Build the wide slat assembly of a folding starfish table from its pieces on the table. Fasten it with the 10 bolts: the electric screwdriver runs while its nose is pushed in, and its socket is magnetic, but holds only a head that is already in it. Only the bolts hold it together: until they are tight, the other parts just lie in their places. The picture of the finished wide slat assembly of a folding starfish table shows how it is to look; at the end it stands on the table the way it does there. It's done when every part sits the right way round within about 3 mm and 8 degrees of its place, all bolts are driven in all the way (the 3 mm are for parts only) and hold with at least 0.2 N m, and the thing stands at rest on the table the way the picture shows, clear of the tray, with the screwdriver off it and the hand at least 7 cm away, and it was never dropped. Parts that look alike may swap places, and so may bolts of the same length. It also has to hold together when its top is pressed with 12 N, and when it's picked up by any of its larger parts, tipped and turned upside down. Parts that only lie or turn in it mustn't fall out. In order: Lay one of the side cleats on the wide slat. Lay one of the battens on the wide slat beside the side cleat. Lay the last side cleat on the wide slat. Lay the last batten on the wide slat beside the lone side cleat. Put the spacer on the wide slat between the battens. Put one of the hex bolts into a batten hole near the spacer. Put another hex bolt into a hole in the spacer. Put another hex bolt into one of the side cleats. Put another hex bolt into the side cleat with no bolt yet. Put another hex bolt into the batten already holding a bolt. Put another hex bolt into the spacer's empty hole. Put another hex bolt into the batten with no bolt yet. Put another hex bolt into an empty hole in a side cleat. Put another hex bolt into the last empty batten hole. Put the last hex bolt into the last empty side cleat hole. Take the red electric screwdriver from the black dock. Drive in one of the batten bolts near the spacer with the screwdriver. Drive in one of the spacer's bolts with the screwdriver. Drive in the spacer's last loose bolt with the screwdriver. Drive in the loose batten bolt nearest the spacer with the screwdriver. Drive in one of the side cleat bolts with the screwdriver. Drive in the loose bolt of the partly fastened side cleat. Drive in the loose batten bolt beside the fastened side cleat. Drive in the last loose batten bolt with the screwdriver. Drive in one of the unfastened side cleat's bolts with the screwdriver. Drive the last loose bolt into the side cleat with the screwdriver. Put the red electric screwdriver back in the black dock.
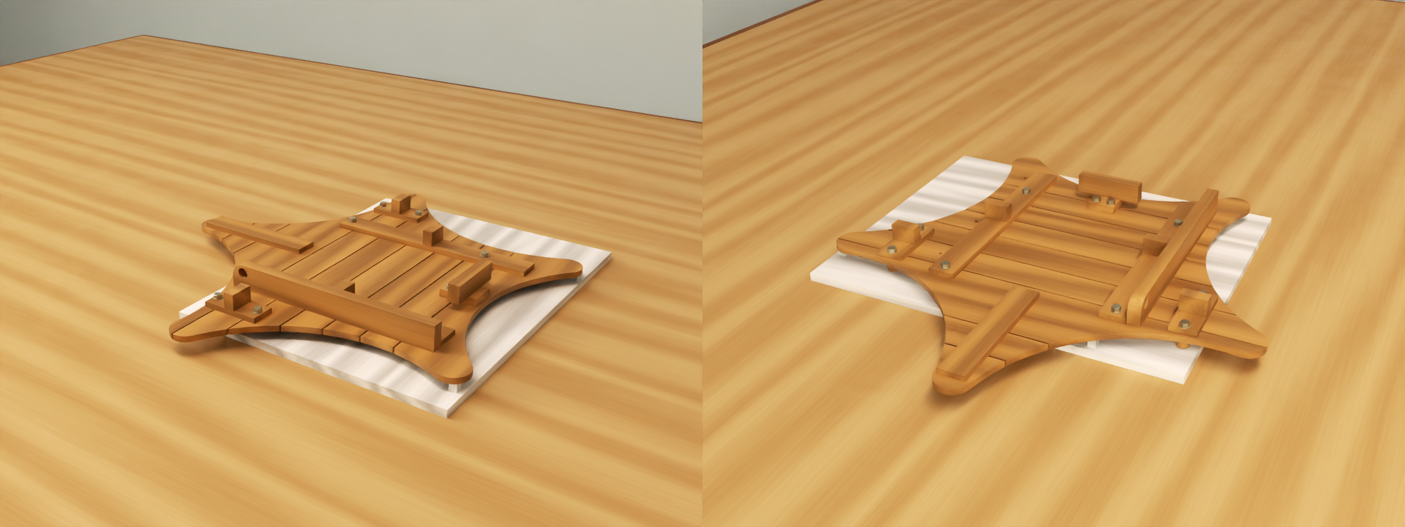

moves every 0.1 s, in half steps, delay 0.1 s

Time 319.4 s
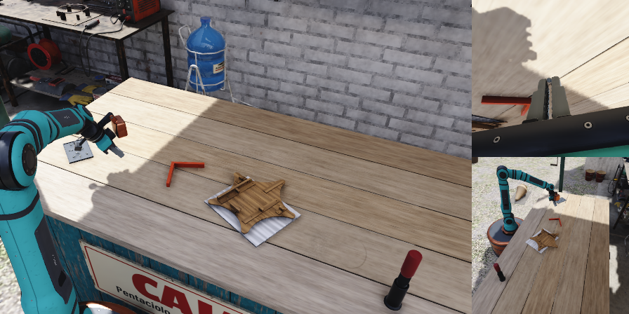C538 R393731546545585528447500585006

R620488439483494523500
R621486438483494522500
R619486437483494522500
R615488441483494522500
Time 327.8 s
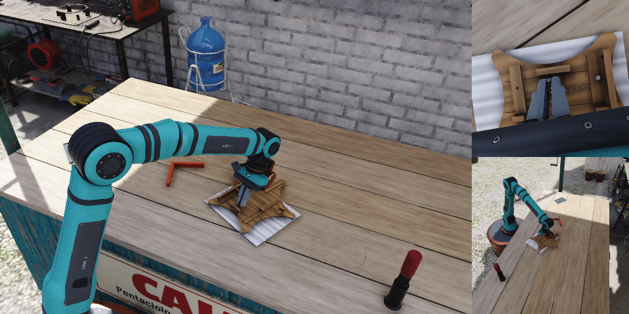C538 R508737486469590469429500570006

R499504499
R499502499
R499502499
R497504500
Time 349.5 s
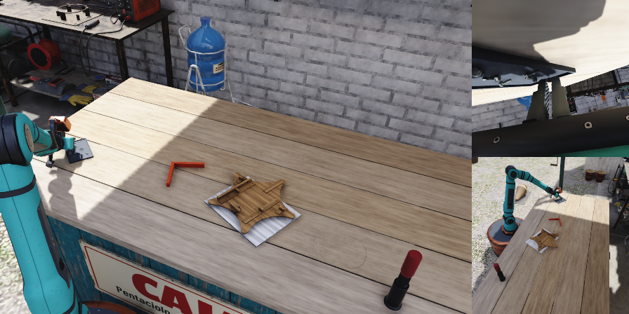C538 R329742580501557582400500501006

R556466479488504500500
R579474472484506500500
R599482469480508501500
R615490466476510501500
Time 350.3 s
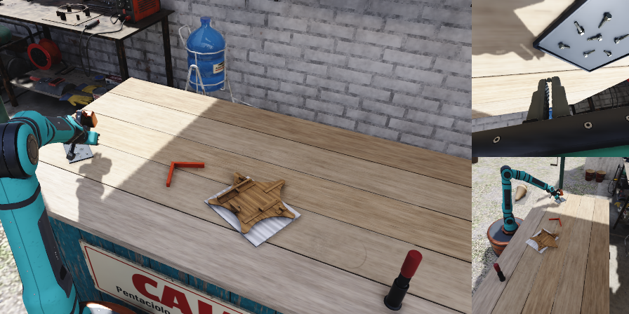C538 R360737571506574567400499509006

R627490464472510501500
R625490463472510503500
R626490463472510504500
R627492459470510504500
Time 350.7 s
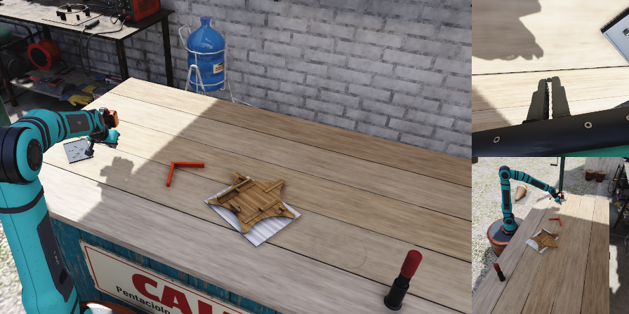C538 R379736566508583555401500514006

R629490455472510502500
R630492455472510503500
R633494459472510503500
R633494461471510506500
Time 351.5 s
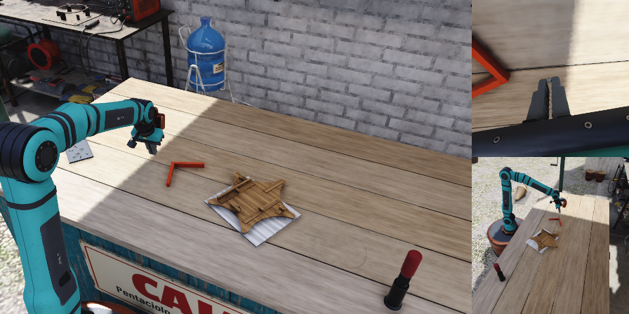C538 R425733553505597524403499525006

R628496459471510506500
R628492459473510506500
R626492462473510506500
R627490464473510507500
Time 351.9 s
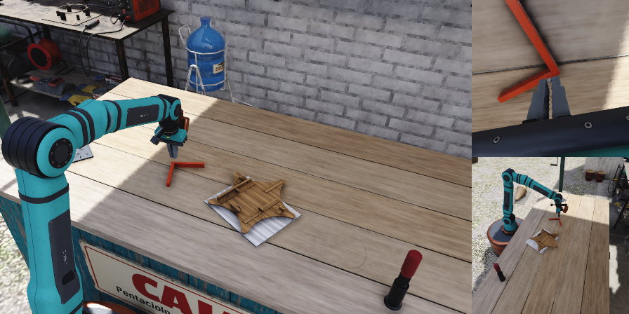C538 R446733546501600508405499531006

R627492464471510508500
R627492464471510508500
R627496464471510508500
R630496464473510508500
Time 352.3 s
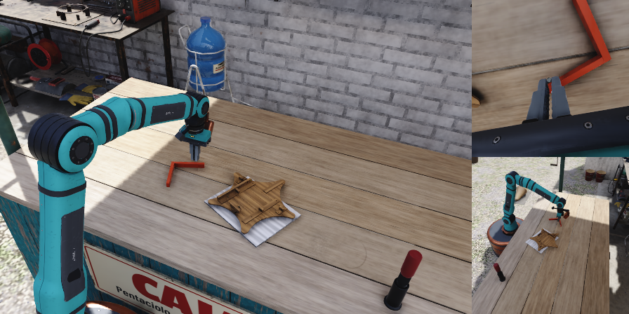C538 R465731541497600495407499536006

R629494462473510508500
R630492459473510509500
R629492460472510510500
R623498462474510510500
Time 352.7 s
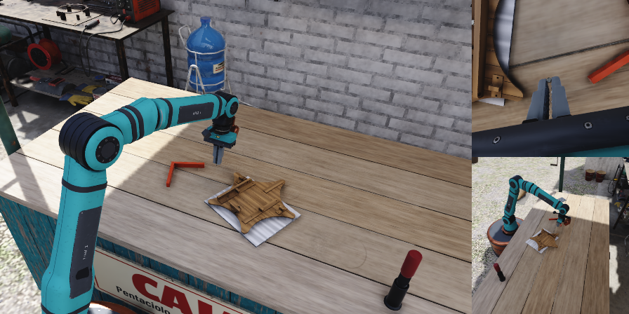C538 R489730534489597479409498541006

R616502466474510510500
R598512473477508507500
R577520479483506506500
R551526485488504504500
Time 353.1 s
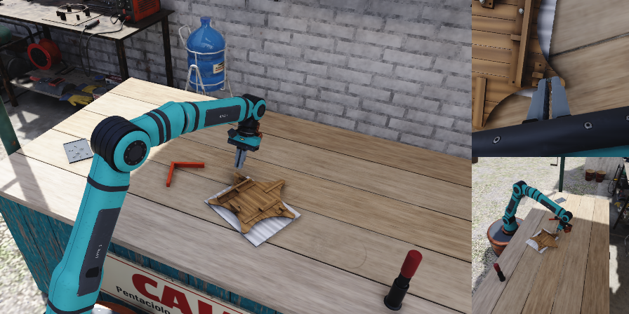C538 R508732529481592467411499547006

R532528488492502502500
R515524494
R504516500
R498508501
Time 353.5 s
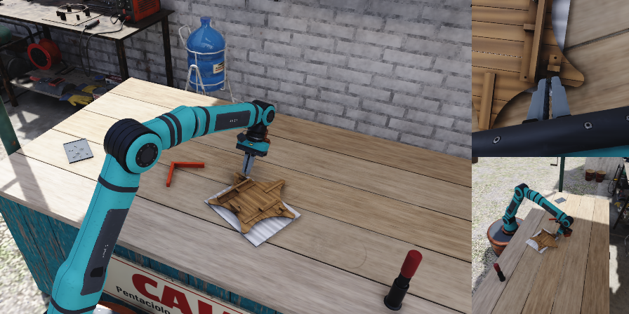C538 R514736528479590463412499548006

hold
hold
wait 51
R498500501
R496504502
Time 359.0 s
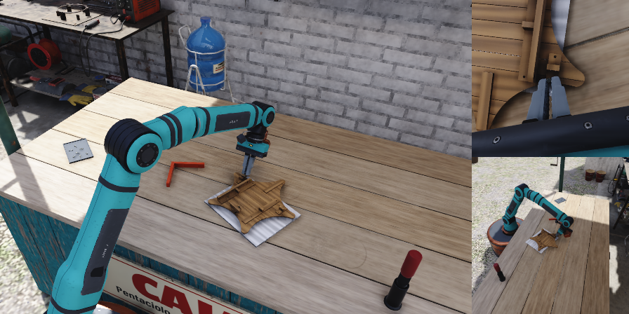C538 R514737528479590463412500548006

R496506502
R496504502
R497502499
R497502499
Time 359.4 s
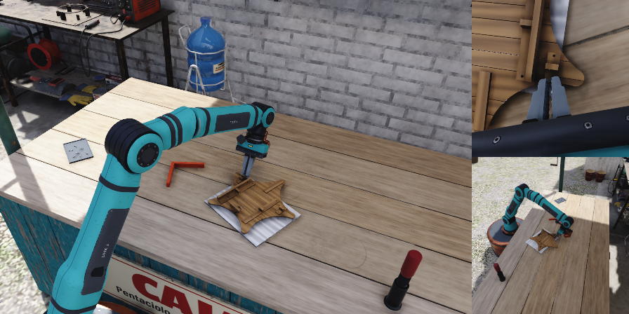C538 R513739528479590463412500548006

R497502499
R497502499
R497502499
hold
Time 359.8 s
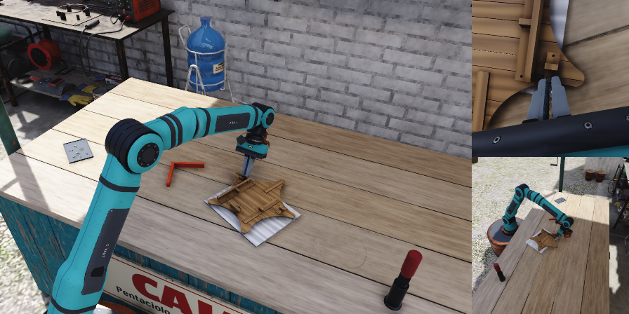C538 R513739528479590463412500548006

hold
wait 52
R499498498500500500514
R499498498500500500505
hold
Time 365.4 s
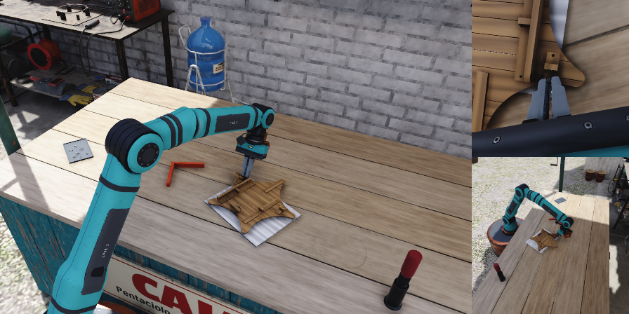C538 R513740528479590463412500548007

hold
hold
R498494501
R498490501
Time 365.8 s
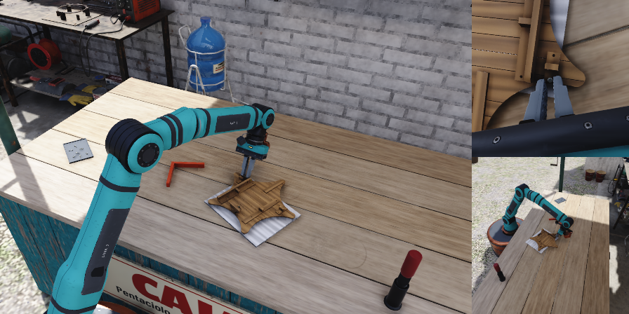C538 R513740528479590463412500548011

R494480501
R486470503500498500500
R466462509500494500500
R447460515498490501509
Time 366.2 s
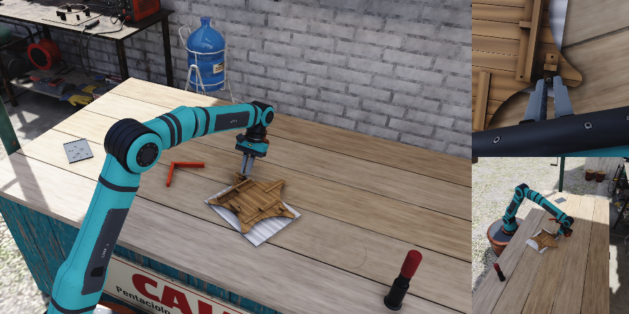C538 R512737529479590463412499547011

R421468521498486501500
R400476523496482502500
R383486525496480502500
R374492527495478502500
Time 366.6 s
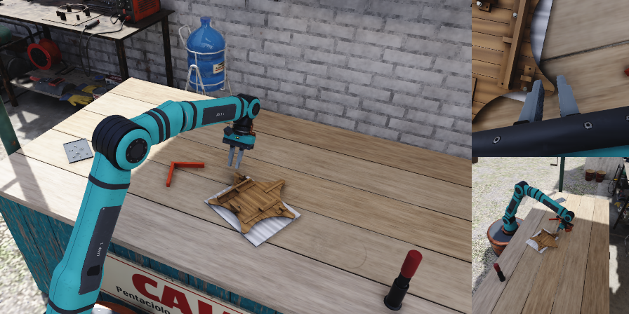C538 R502732532482590460409499541020

R371494528494478502500
R369492531494476502500
R370492532494476502500
R370494533494476502500
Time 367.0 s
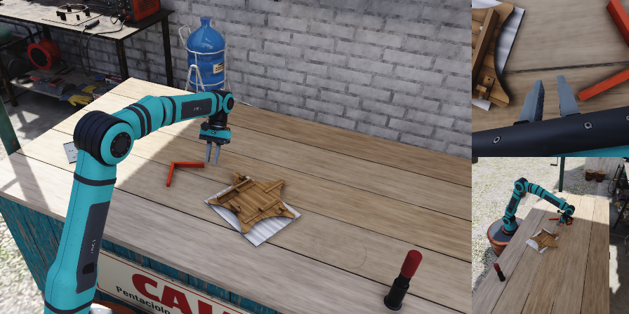C538 R478731537487588455404500526020

R375496535494478501500
R377496538494478501500
R379496537494478501500
R376498536494476501500
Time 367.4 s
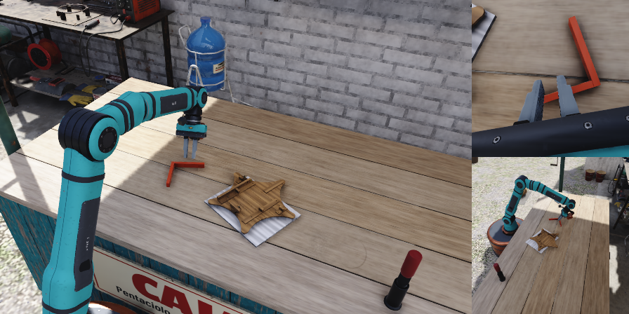C538 R456731543494586450401500513020

R375498533494476503500
R372496533494476502500
R371496530496478500500
R368498529496478500500
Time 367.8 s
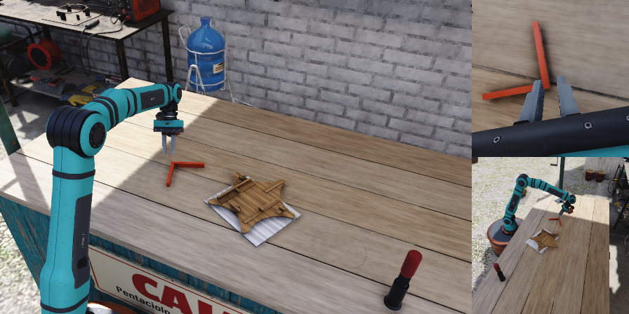C538 R438731549500585447400500500020

R371500527494478500500
R374502527494476502500
R376504529494476499500
R374502532494478499500
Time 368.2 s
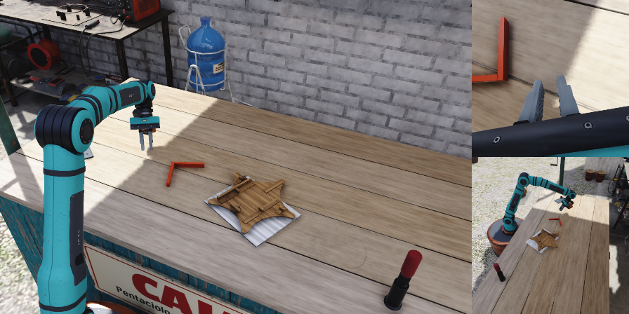C538 R416731554508583444401500486020

R374502534494478499500
R378500535494478501500
R380502534494476500500
R380502534496476499500
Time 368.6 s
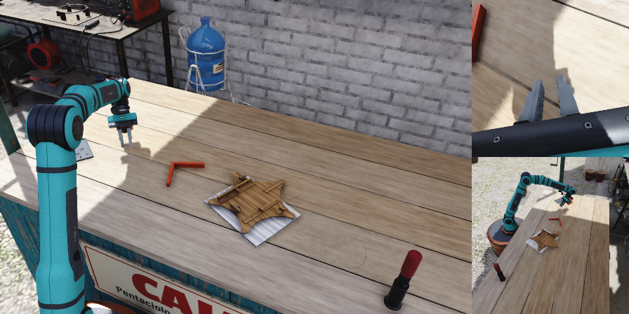C538 R392732561518580443404500471020

R377504533496476499500
R377504533494478498500
R377506531494478498500
R376514531495478498500
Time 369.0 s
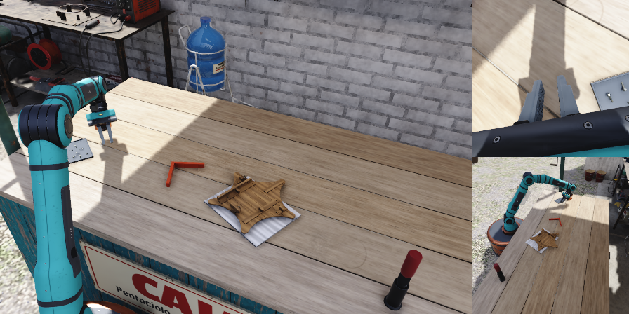C538 R371733567527578444409500458020

R377516533495476497500
R378514537495476497500
R388512534497478498500
R399514528497482498500
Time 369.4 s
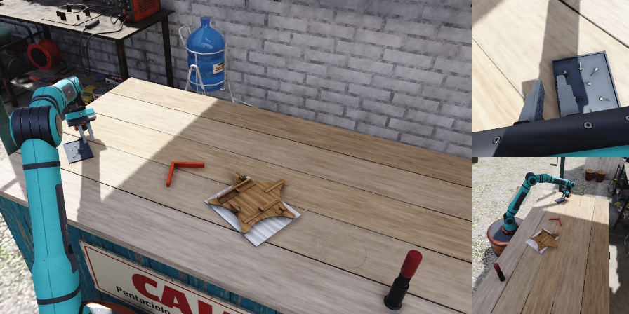C538 R350736573536576446416500445020

R418516521497484498500
R432516515496488499500
R453514509497492500500
R473510504
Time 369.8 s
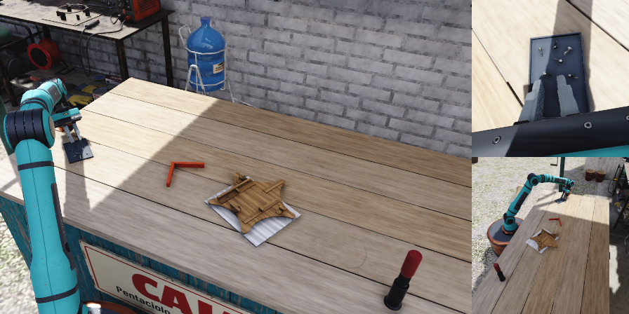C538 R336739577542574448422500438020

R489504501
hold
hold
R500498497
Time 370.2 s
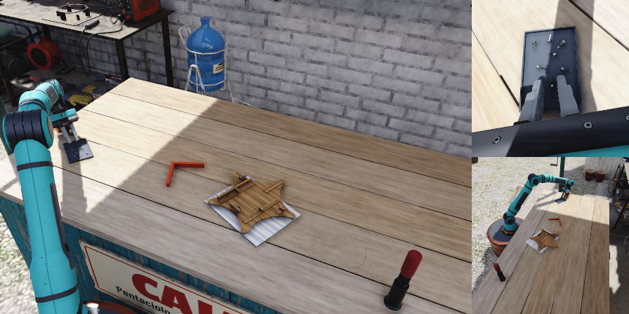C538 R334740578542574448422500437020

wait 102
R501498498500500500491
R504500495501498498500
R506506492
R509508489
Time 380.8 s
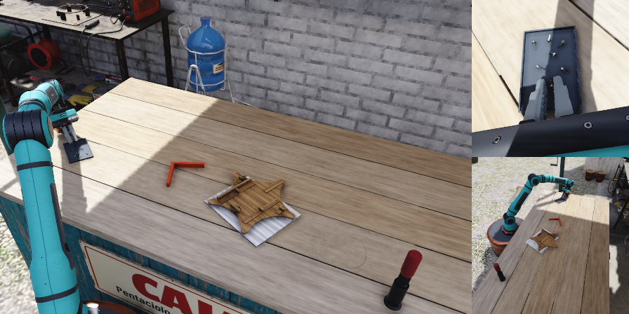C538 R334740577542574448422500437011

R509512489500498500500
R506512492
R504512495
R501508498
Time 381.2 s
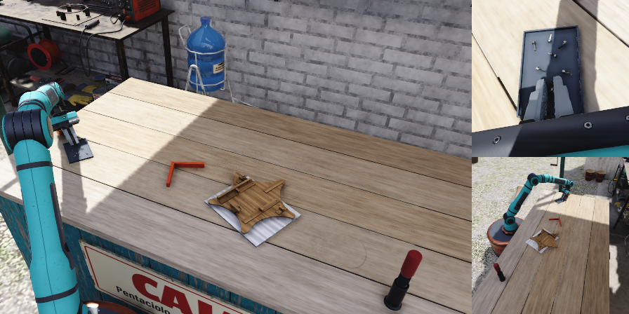C538 R335742576543574449423500436011

R501504498500500500489
hold
hold
hold
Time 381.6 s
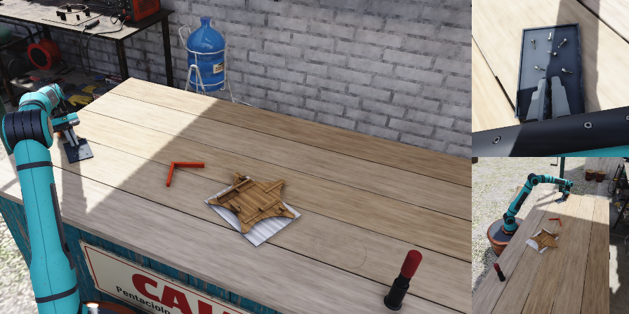C538 R335744576543574448423500436006

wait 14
R501498498
R501494498
R503486497502500501500
R508476494
R517468486503502503500
R533466473506506505500
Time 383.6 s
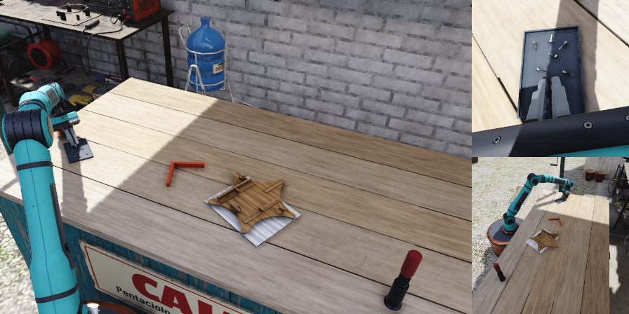C538 R336742576543574449423500436006

R552468463508510506500
R575474450512514510500
R592484443514516511500
R606490440519518512500
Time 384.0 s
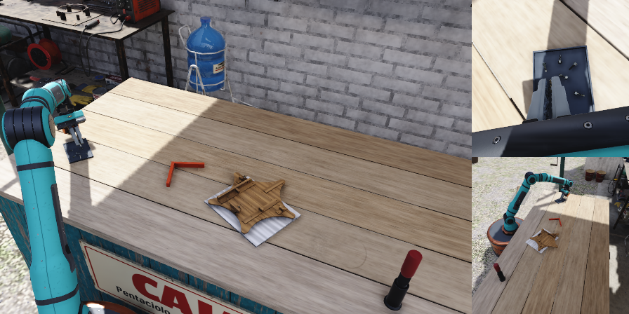C538 R345737570537578450420500441006

R612494441521520512500
R616496444521520512500
R618498445521520511500
R619498445522520511500
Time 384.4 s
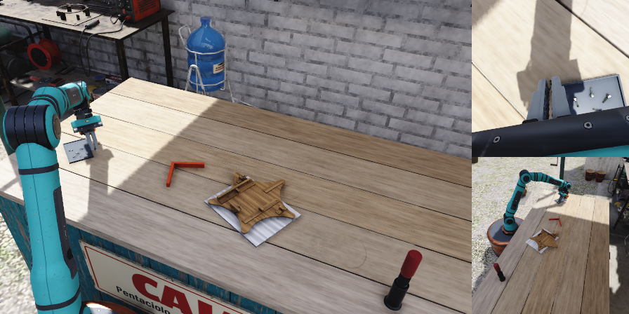C538 R364737560525586456413500450006

R619498443522520510500
R619496440522518509500
R618492439523518509500
R617490443523520508500
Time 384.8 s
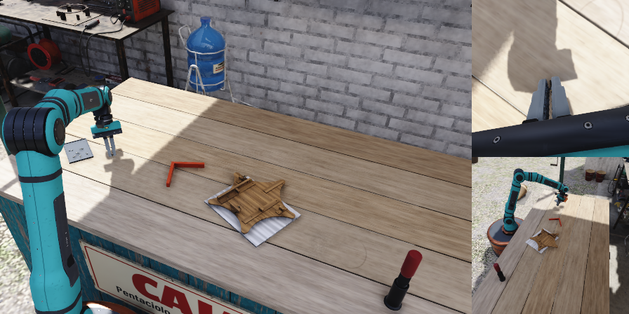C538 R384737551515592465408500461006

R618488445523520507500
R618490446523520507500
R622490446523518506500
R623492448524520505500
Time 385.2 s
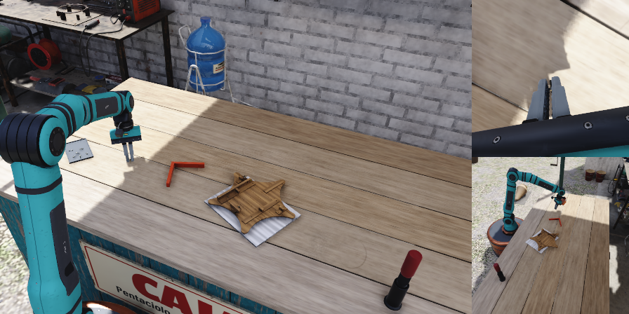C538 R404736542507597476404500472006

R624494449524520504500
R622496447522520501500
R620494445522518501500
R618494442524518502500
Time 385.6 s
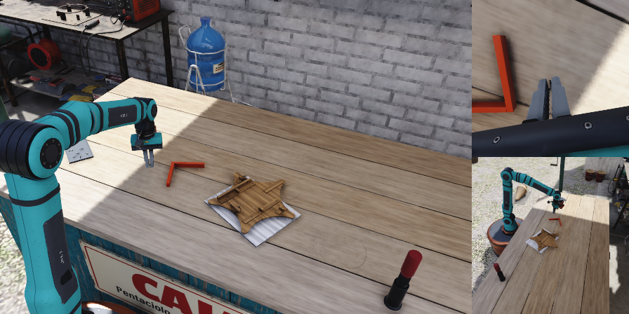C538 R422735534502599487402500483006

R620494441524520502500
R620494440524520501500
R620494441522520498500
R620492441524520497500
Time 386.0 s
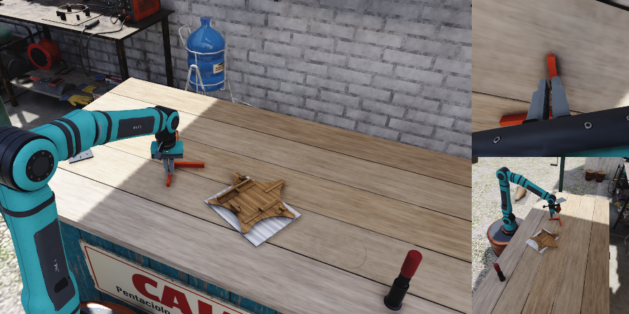C538 R445735523499600503400499496006

R618492441524520497500
R620494444524520498500
R620494444522520497500
R621494443522520497500
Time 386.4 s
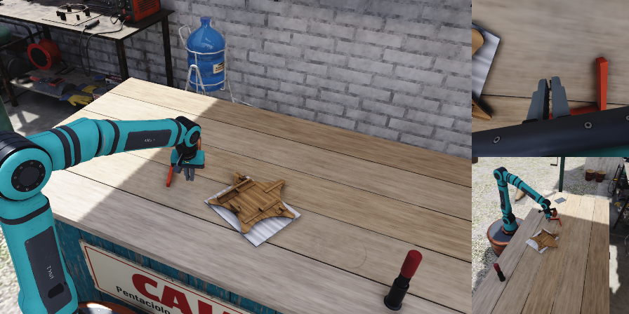C538 R465734514501599517400500507006

R619492443524520496500
R622490445523520493500
R623492445523520492500
R624494445521520492500
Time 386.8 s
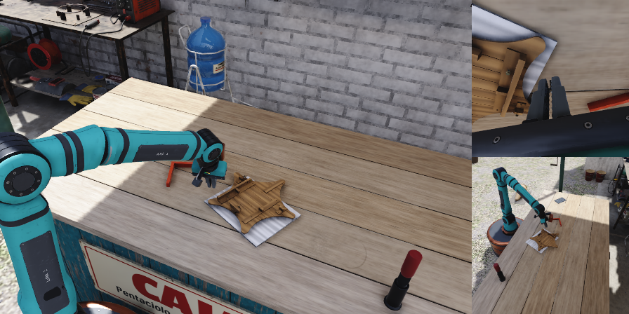C538 R486733504506595530402500519006

R623494443523520493500
R624490445523520492500
R626486444523520492500
R630484445522520489500
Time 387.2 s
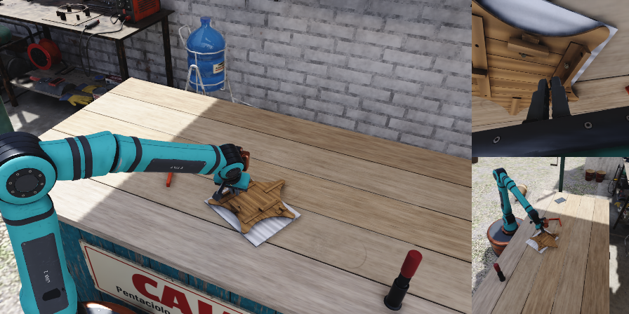C538 R504732496512591540404500529006

R628488448522520490500
R622492450520518490500
R613500454518518491500
R591512460516514491500
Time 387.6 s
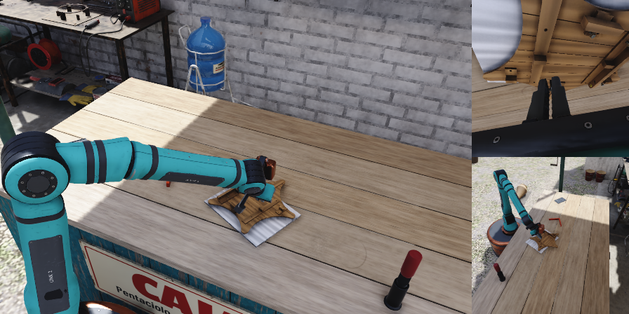C538 R528731486522583550409500541006

R571524469512512492500
R547532479508508494500
R529532487504506495500
R512524493
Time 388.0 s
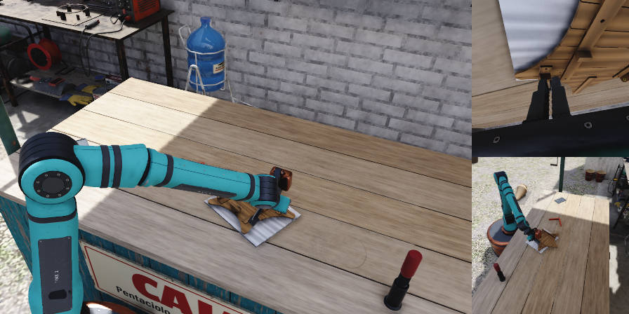C538 R540734481529579554412500547006

R501516497
hold
R497502499
hold
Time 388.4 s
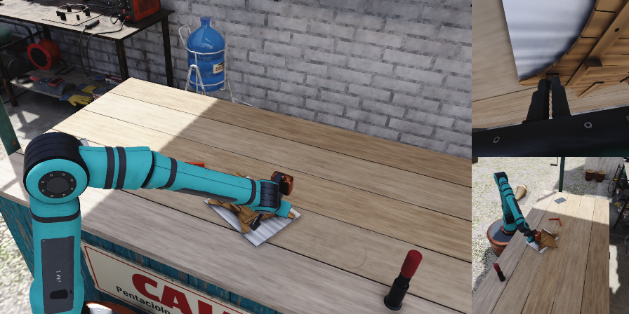C538 R541738480530578554412501548006

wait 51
R497498499
R493500499
R491500500
R491502500
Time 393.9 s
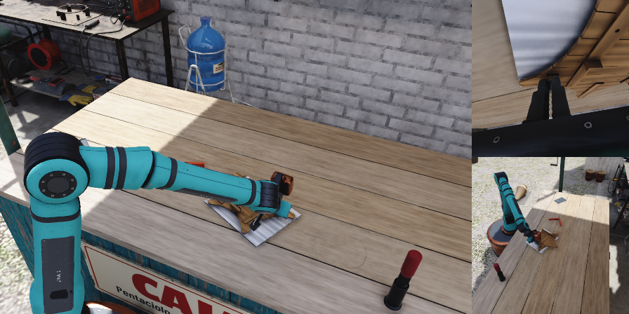C538 R541738480530578554412501548006

R496502500
hold
R497502499
R497502499
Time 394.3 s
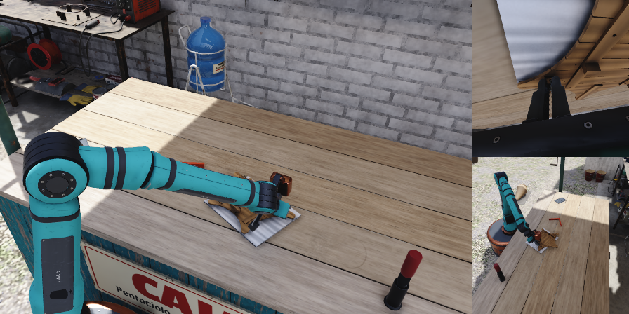C538 R540739481530578554412501548006

R497502499
hold
hold
R497498499
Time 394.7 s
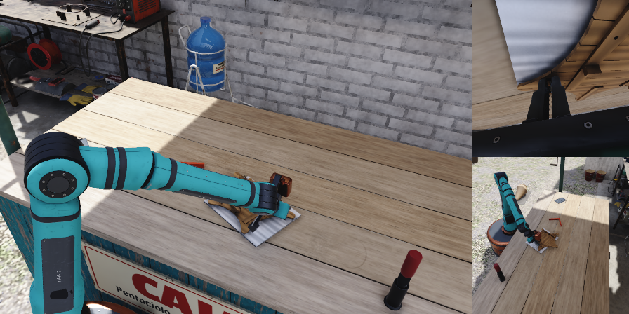C538 R540740481530578554412501548006

hold
hold
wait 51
R497496499500500500514
R497496499500500500505
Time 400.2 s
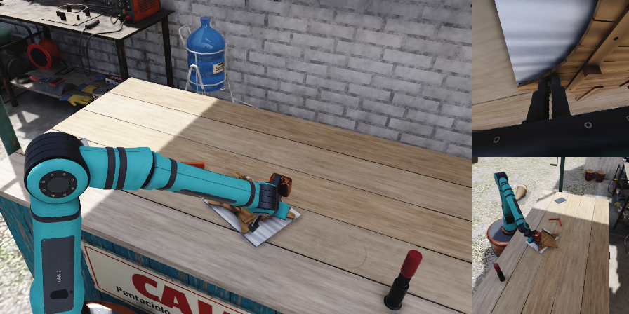C538 R540740481530578554412501548006

hold
hold
hold
R498492501
